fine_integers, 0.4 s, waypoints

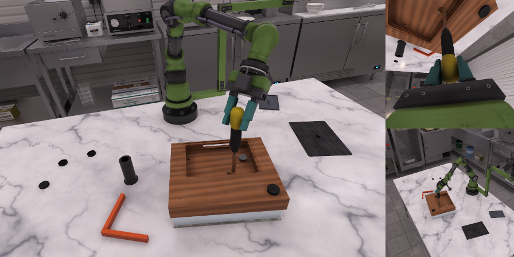R 502 69 266, 37 -44 -82, 76 64 -1, 38. Camera 941 -127 592, -80 16 -58, 23 97 -5
50162,6856,26560,10800,23280,-3498,3819

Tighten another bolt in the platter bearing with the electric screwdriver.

50226,6808,25905,10799,23282,-3498,0
